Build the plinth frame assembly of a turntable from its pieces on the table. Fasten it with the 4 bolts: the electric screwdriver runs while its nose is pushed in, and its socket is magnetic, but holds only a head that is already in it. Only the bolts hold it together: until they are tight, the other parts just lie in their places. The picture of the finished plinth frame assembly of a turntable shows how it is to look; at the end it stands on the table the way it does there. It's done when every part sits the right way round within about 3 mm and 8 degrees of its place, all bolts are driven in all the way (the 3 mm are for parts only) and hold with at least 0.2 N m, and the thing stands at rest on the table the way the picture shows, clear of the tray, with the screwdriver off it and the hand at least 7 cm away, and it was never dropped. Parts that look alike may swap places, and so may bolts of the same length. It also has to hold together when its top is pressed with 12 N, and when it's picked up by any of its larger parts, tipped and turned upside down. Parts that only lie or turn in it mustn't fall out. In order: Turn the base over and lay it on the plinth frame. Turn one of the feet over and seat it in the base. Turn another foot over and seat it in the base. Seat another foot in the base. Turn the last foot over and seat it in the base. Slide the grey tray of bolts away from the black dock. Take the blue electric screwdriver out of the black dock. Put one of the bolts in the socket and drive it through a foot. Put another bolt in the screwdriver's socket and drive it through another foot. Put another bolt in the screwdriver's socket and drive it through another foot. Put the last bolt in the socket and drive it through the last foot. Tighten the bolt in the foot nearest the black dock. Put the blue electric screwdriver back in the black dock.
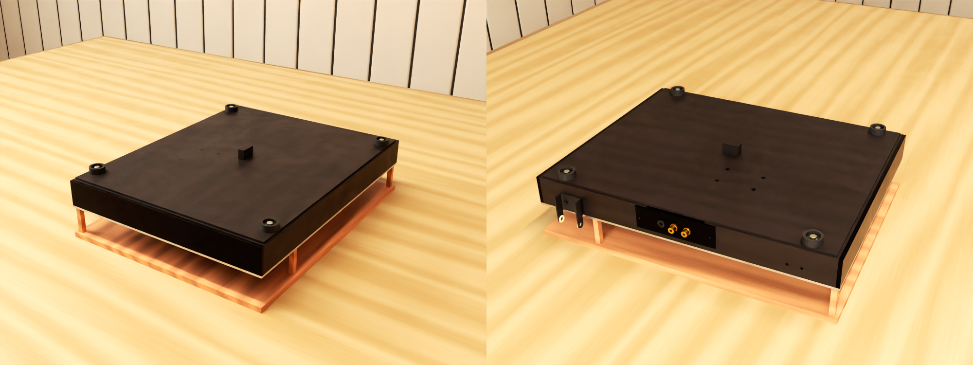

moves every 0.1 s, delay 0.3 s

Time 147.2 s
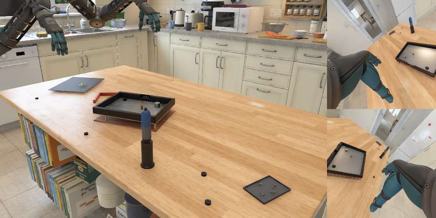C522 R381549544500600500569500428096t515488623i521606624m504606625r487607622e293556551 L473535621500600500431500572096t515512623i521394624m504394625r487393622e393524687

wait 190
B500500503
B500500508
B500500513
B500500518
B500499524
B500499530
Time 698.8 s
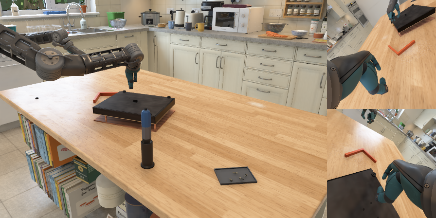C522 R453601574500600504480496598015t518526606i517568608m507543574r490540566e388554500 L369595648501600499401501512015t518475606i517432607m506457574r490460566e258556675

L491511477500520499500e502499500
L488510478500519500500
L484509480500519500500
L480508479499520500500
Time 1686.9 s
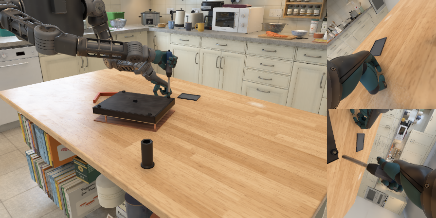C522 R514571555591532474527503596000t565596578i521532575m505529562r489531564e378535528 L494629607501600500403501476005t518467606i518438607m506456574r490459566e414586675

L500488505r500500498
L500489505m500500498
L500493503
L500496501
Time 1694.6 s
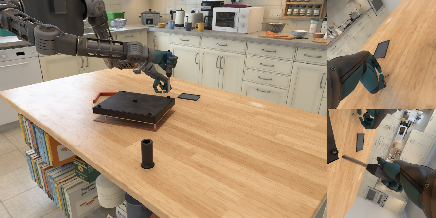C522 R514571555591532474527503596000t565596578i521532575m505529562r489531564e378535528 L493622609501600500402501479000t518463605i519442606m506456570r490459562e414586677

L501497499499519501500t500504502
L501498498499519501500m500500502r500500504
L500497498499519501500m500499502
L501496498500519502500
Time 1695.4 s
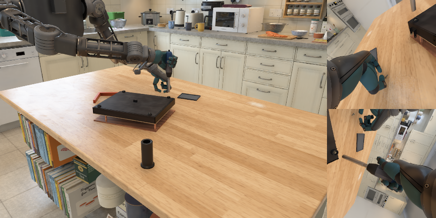C522 R514571555591532474527503596000t565596578i521532575m505529562r489531564e378535528 L493620608498600500403498525002t518466607i518440608m506457573r490459566e419581690

L500498498500519502500
L501498498500520501500
L501498498499520501500
L501499499499519502500
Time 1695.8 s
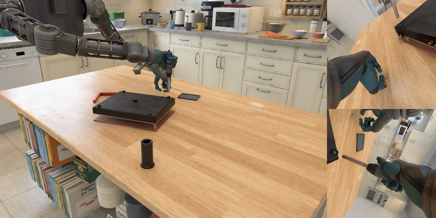C522 R514571555591532474527503596000t565596578i521532575m505529562r489531564e378535528 L493619608496600500414497551002t518466607i518440608m506457574r490459566e425575697

L501500499499519502500
L501500498500519502500
L501500498500520502500
L501500498499520502500
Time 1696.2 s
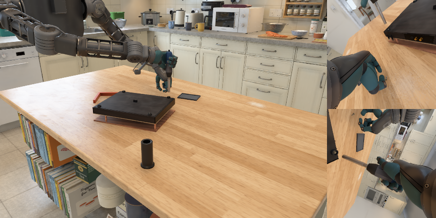C522 R514571555591532474527503596000t565596578i521532575m505529562r489531564e378535528 L493618607495600501431495572002t518466607i518440608m506456574r490459566e431569701

L502500498499519501500
L501499498499519501500
L501499498499519501500
L501500499500519502500
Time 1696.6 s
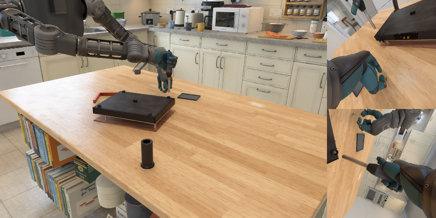C522 R514571555591532474527503596000t565596578i521532575m505529562r489531564e378535528 L494618606493600502454495589002t518466607i518440608m506456574r490459566e438564703

L500501498500520502500
L500500498500520501500
L500499497499520501500
L501500498500519502500
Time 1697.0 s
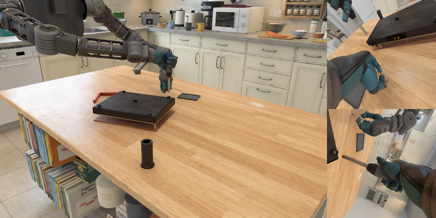C522 R514571555591532474527503596000t565596578i521532575m505529562r489531564e378535528 L494618606492600504476495597002t518466607i518440608m506456574r490459566e443561701

L501500497500519502500
L501500498500519501500
L500500498499520501500
L500500499500520502500
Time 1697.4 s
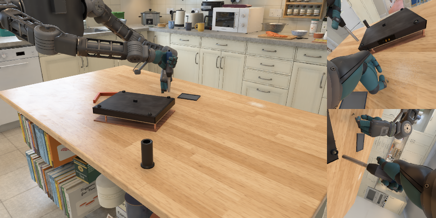C522 R514571555591532474527503596000t565596578i521532575m505529562r489531564e378535528 L494618605491599505504495600002t518466607i518440608m506456574r490459566e447560696

L501500498500519502500
L501500499500519501500
L501501499500519501500
L500502498500520501500
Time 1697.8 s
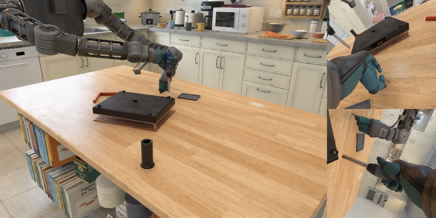C522 R514571555591532474527503596000t565596578i521532575m505529562r489531564e378535528 L494618604491599508535496594002t518466607i518440608m506456574r490459566e451561690

L501502497500519501500
L501502497500519501500
L501503498500519502500
L500503498500520502500
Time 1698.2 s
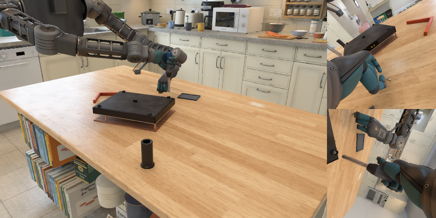C522 R514571555591532474527503596000t565596578i521532575m505529562r489531564e378535528 L494619604492599509556497583002t518466607i518440608m506456574r490459566e455560682

L500502498500520501500
L500502498500519501500
L500503499500519501500
L500504498500519501500
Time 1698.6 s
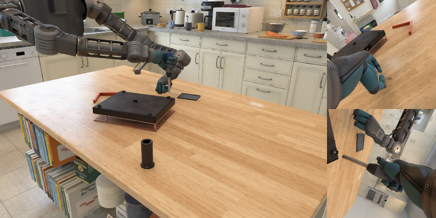C522 R514571555591532474527503596000t565596578i521532575m505529562r489531564e378535528 L494620603493599511579499561002t518466607i518440608m506456574r490459566e458560673

L500504498500519501500
L500503498500517501500
L500502499500514501500
L500501500500510501500
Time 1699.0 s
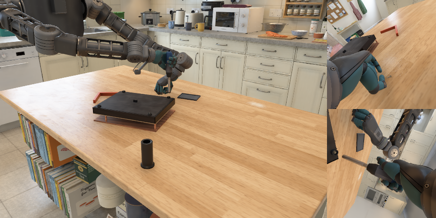C522 R514571555591532474527503596000t565596578i521532575m505529562r489531564e378535528 L494622602494599512593501538002t518466607i518440608m506456574r490459566e460558664

L500501500500506500500
L500500500500503500500
hold
hold
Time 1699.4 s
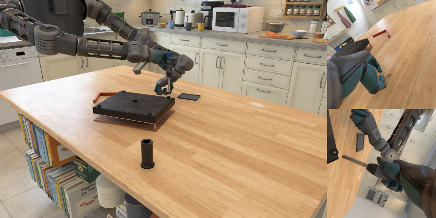C522 R514571555591532474527503596000t565596578i521532575m505529562r489531564e378535528 L494622602495599513598502520002t518466607i518440608m506456574r490459566e461557658

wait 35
L500501500
hold
L500503502
L500504503
L500504505
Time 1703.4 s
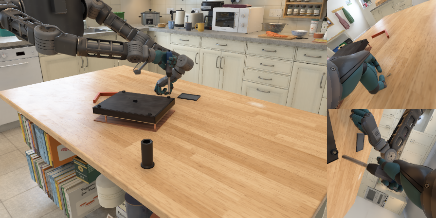C522 R514571555591532474527503596000t565596578i521532575m505529562r489531564e378535528 L494622602495599513598502519002t518466607i518440608m506456574r490459566e461556657

L499503504
L499503504
L499504503
L500505503
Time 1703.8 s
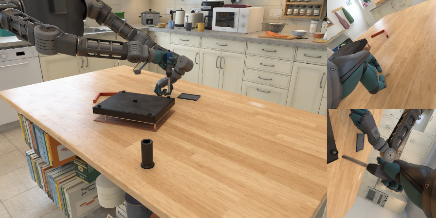C522 R514571555591532474527503596000t565596578i521532575m505529562r489531564e378535528 L494624603495599513598502519002t518466607i518440608m506456574r490459566e461557658

L501505504
L500504504
L500503503
L500503501
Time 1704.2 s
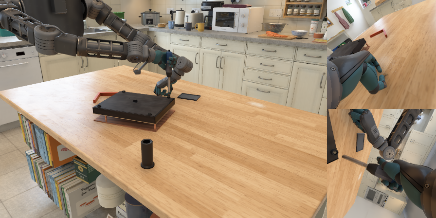C522 R514571555591532474527503596000t565596578i521532575m505529562r489531564e378535528 L494625605495599513598502519002t518466607i518440608m506456574r490459566e461557659

L500504500
L500504499
L500503499
L501503499
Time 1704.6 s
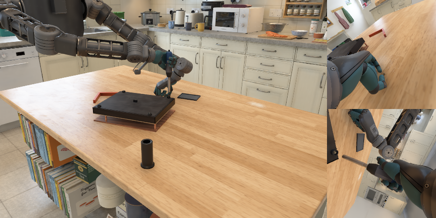C522 R514571555591532474527503596000t565596578i521532575m505529562r489531564e378535528 L494627606495599513598502519002t518466607i518440608m506456574r490459566e460558660

L501503499
L501504499
L500500500
L500499500t499501501
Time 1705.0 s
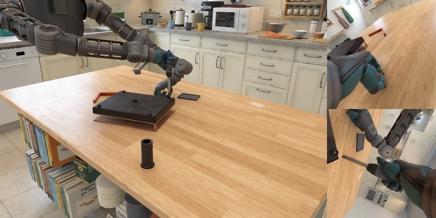C522 R514571555591532474527503596000t565596578i521532575m505529562r489531564e378535528 L493628606495599513598502519002t518466607i518440608m506456574r490459566e460558659

hold
hold
hold
hold
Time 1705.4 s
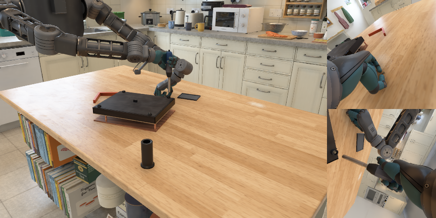C522 R514571555591532474527503596000t565596578i521532575m505529562r489531564e378535528 L494629606496599513598502519002t518465606i518440608m506456574r490459566e460558659

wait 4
L500502499
L500504499
L500505499t500498499i500503499m500500499r500500499
Lt500495498i501505498m500500497r500500497
Lt500494497i501507497
Lt500495498m500500497r500500497
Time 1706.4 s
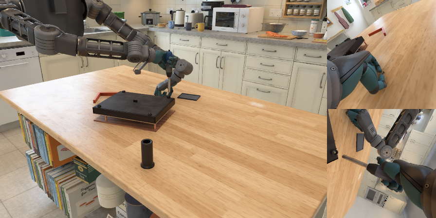C522 R514571555591532474527503596000t565596578i521532575m505529562r489531564e378535528 L494629606495599513598502519001t518465606i518440608m506456574r490459566e460558658

L499503501m500500497r500500497
L500503501t500497500m500500497r500500497
L499504501i500502500m500500497r500500497
Lm500500497r500500497
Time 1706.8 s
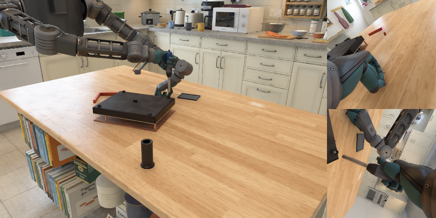C522 R514571555591532474527503596000t565596578i521532575m505529562r489531564e378535528 L494629605496599513598502519000t518460603i519446605m507456570r490459563e460558658

Lm500500497
Lt500498500i500503500m500500497r500499498
Lr500499498
Lt500497500m500499498
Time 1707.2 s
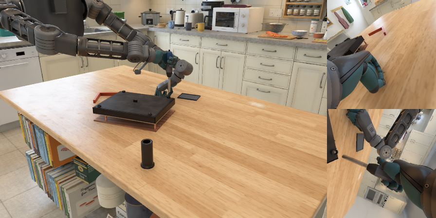C522 R514571555591532474527503596000t565596578i521532575m505529562r489531564e378535528 L494629605496599513598502519000t518459603i519446605m507456566r490459559e460558658

Li500504499r500499499
Lm500499499
L499505501t500496499i501504499r499499499
hold
hold
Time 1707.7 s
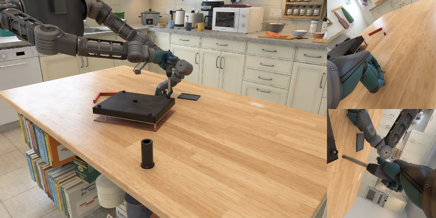C522 R514571555591532474527503596000t565596578i521532575m505529562r489531564e378535528 L494629605496599513598502519000t518459604i519446606m507456563r490458557e460558658

hold
Le492509495
hold
L499505502501500500500
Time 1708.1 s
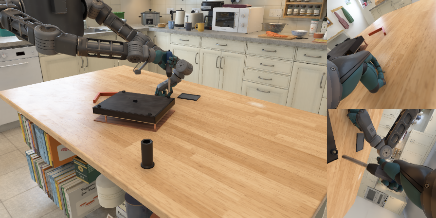C522 R514571555591532474527503596000t565596578i521532575m505529562r489531564e378535528 L494629605496599513598502519000t519459604i520446606m507455563r489457556e460558658

L499505502
L499503502
L499500502
L499496502
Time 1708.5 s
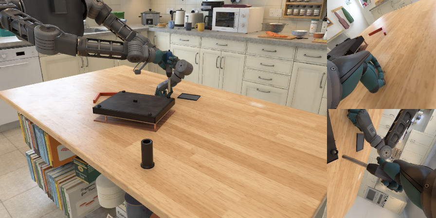C522 R514571555591532474527503596000t565596578i521532575m505529562r489531564e378535528 L494629605496599513598502519000t518459604i520446606m507455563r489457556e458560657

L500491501t501495498i501505498
L501488500i500505498
L501487499
L500491500
